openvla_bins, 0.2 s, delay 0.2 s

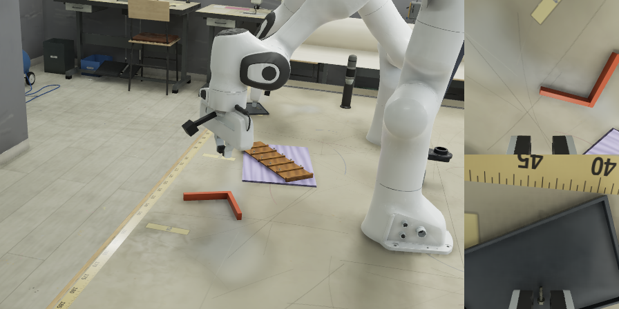R 94 -214 2362, -19 90 38, 14 -36 92, 13. L -19 -11 1370, -7 93 37, -49 -36 80, 17. Camera 701, 7 -93 -37

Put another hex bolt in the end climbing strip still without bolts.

128 130 129 128 128 128 41 128 128 128 128 128 128 53
